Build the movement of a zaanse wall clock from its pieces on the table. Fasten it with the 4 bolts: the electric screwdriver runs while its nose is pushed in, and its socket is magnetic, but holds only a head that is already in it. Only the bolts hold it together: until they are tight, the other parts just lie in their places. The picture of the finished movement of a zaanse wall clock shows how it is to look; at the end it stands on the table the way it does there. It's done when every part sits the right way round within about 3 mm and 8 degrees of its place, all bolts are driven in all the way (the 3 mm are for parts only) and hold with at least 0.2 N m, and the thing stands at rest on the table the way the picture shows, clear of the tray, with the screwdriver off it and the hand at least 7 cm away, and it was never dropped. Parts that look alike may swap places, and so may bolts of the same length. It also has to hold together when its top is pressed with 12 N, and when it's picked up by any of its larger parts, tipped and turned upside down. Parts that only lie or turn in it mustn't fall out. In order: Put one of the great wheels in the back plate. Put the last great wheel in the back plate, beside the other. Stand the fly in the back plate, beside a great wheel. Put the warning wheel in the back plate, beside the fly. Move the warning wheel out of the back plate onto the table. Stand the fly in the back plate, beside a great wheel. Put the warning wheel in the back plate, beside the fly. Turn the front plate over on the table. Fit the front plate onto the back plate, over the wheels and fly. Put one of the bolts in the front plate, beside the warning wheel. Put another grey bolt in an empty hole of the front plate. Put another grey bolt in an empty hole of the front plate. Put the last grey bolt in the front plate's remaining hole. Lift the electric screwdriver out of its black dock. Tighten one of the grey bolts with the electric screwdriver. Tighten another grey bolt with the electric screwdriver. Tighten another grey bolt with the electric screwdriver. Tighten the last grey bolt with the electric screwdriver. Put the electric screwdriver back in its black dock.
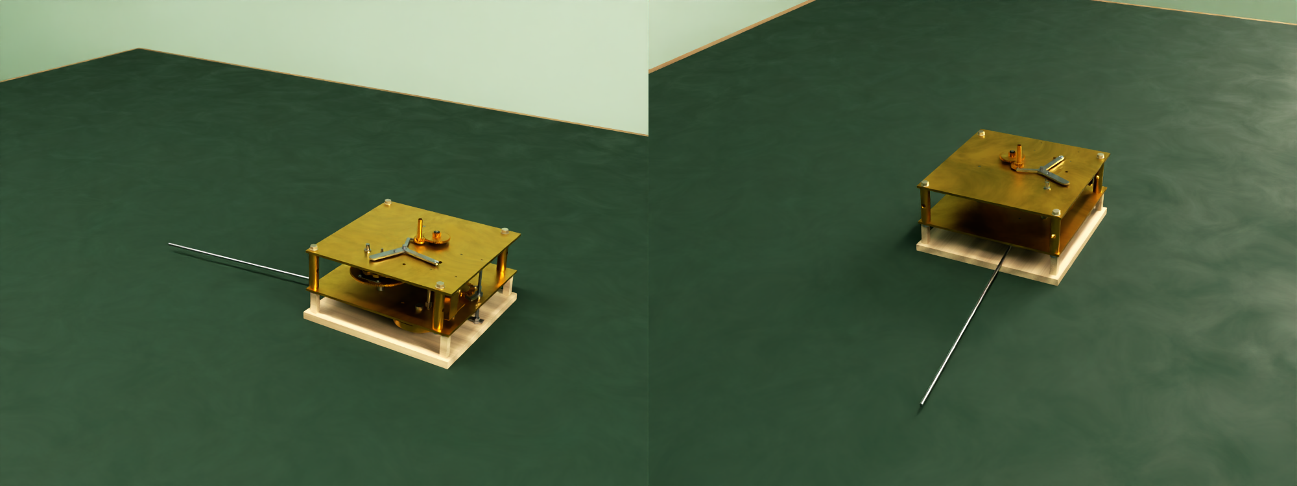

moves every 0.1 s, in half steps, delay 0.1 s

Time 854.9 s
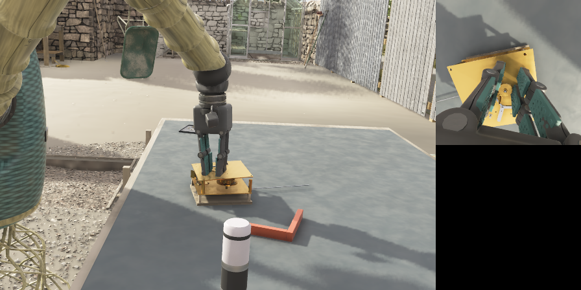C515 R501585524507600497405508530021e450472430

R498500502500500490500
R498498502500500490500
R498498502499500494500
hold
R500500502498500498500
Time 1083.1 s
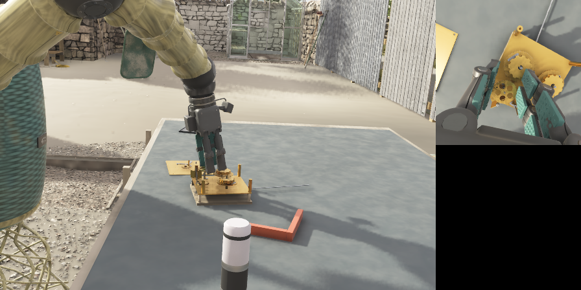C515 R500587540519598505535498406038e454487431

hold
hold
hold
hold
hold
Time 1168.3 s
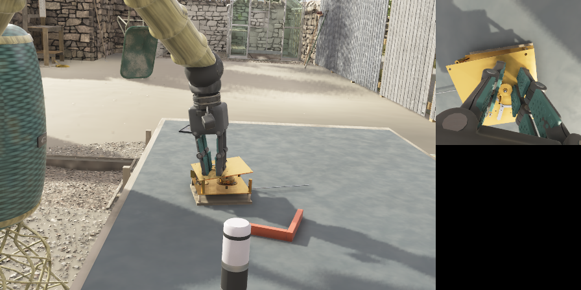C515 R501584524514599503404513526021e435459441

hold
hold
hold
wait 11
R498502500500502498500
R498500500500504498500
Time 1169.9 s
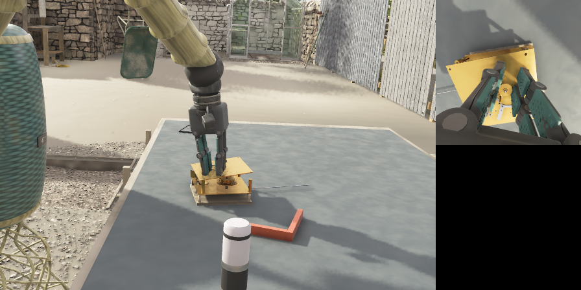C515 R501584524514599503404512526021e436459442

R498502500498504500500
R500502500498504502500
R500502498500506502500
R500502498500506502500e506504500
R500502500498502502500
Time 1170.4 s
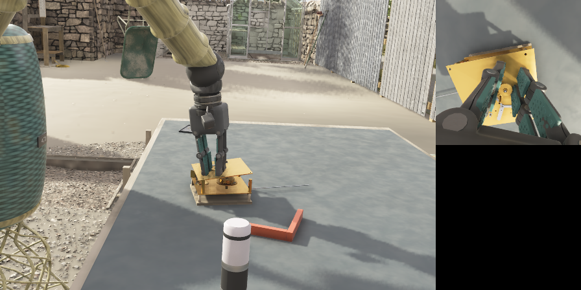C515 R501584524512599502406511531021e436459443

R500502502498500502500
R500500502498498502500
R500500502
R500500502500498500500
hold
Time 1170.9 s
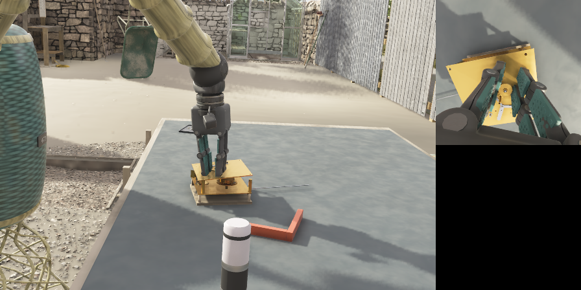C515 R501585524509600501405509530021e437460443

R500500500500500500500
hold
hold
hold
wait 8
R500502502498500504500
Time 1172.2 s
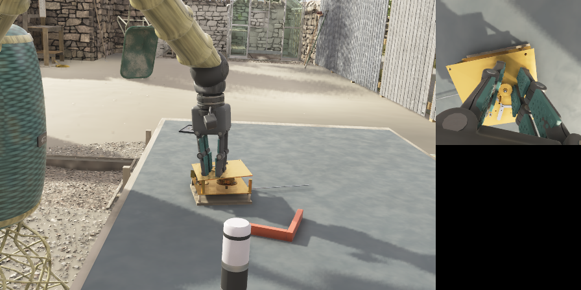C515 R501585524509600501405508530021e438460442

R500502502497500508500
R500502502
hold
hold
hold
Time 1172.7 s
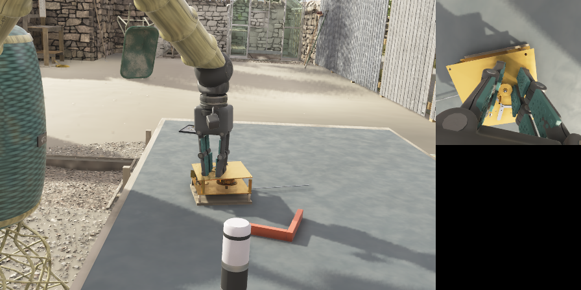C515 R501585524505600500405505530021e439462443

hold
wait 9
R500500500498500502500
R500502500496500504500
R502502502496500504500
R502502502498500504500
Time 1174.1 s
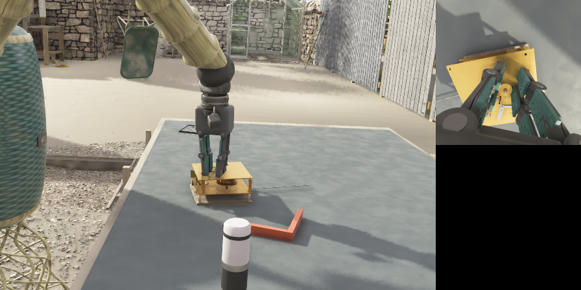C515 R501585524503600499405503530021e440462443

R500502500498500502500
R500502500
hold
R500502502498500500500
hold
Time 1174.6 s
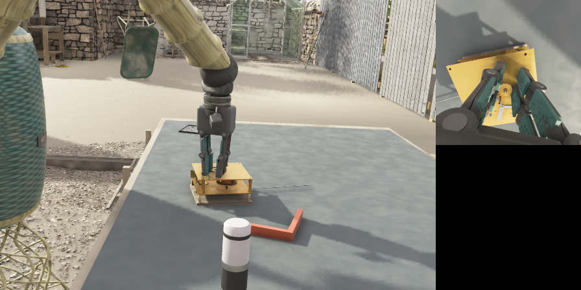C515 R502585524500600499405501530021e441463443

R500502500
hold
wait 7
R500502500498500498500
R500500502498498494500
R500498502497496490500
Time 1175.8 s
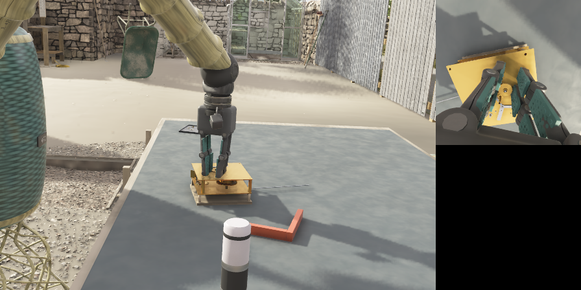C515 R502585524500600499405500530021e441463443

hold
R500500502500500496500
R500500500502500496500
R500500500501500492500
R498498500501500490500e490492501
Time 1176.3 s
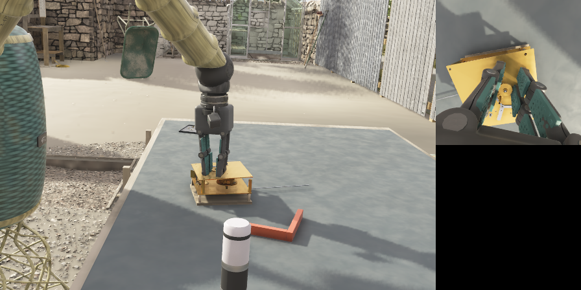C515 R501585524505600499404505528021e439461444

R498498500499500490500
R498498500499504492500
R500500498500506496500
hold
R502500500498502500500
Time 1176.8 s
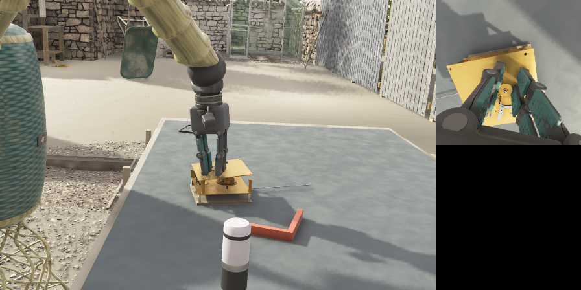C515 R501584524511599500405511530021e437459444

R502502502498500502500
R502502502498498502500
hold
hold
hold
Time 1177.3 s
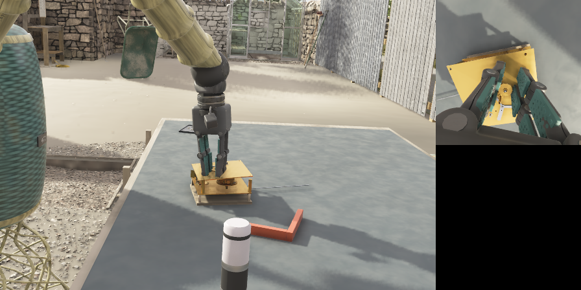C515 R501585524508600500405508530021e438460444

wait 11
R500500502498500500500
R500502502498500504500
R500502502498502504500
R500500500498502502500
hold
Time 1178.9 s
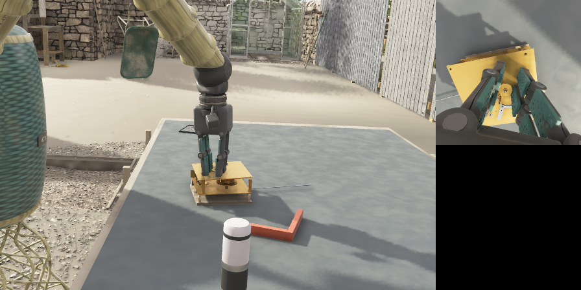C515 R501585524505600499405505530021e439461444

hold
hold
hold
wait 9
R500502502498500502500
R500502502498500504500
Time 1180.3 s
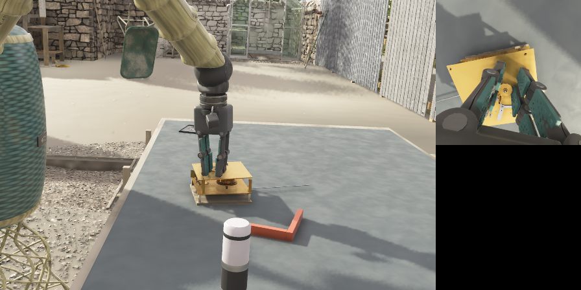C515 R501585524505600499405505531021e439461444

R500504500498500504500
R500504500498500504500
hold
hold
hold
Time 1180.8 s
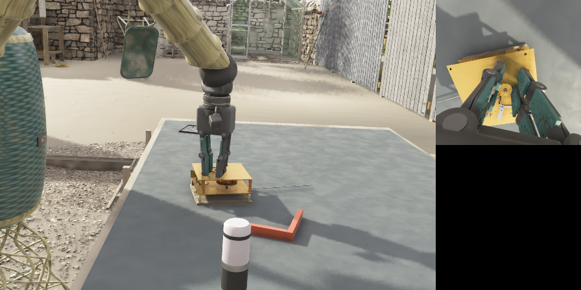C515 R502585524501600499405501530021e441463443

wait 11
R500502502498500496500
R500498502497498492500
R498498502497496492500
hold
R500500502500500496500
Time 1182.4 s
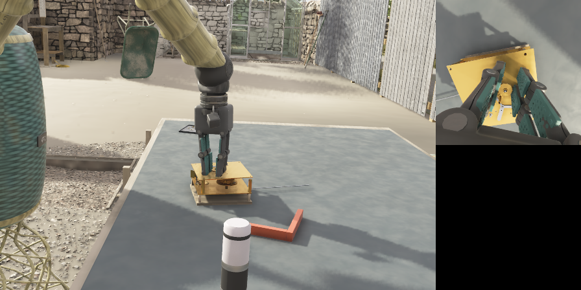C515 R501585524505600498404506529021e440461445

R498500502502500494500
R498498500501500490500
R498498500501500490500e488494499
R498498500501502492500
R498500498502506494500
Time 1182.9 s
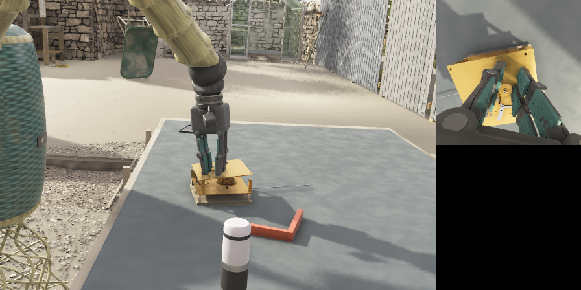C515 R501584524511599499405511529021e437459444

R498500498500506498500
R500500500498502500500
R500502502498500502500
R500502502498498502500
R500500502498498502500
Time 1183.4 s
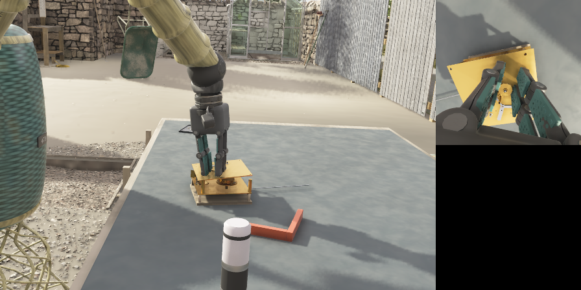C515 R501584524510599499405510531021e437459444

R500500502
hold
hold
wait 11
R500502500498500502500
R500502500498500506500
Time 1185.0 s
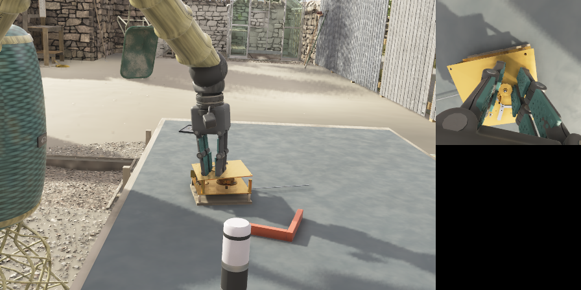C515 R501585524509600499405509531021e437459444

R500502500
R500500500500502502500
hold
hold
hold
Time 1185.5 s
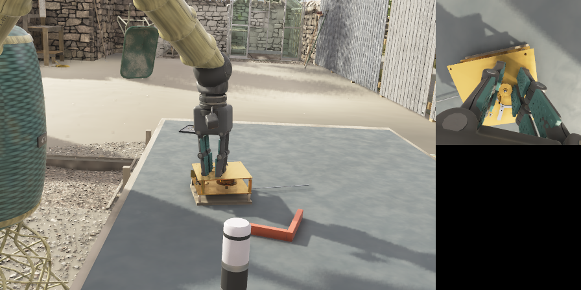C515 R501585524506600499405506531021e439461443

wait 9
R500500500
R502502502498498502500
R502502502498498504500
R502504500498500506500
hold
hold
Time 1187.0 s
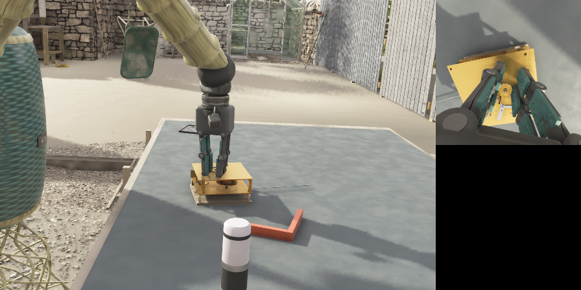C515 R502585524502600499405502530021e440463443

hold
hold
R500502502
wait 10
R498500500498498494500
R498500500499498492500
R498500500500498494500
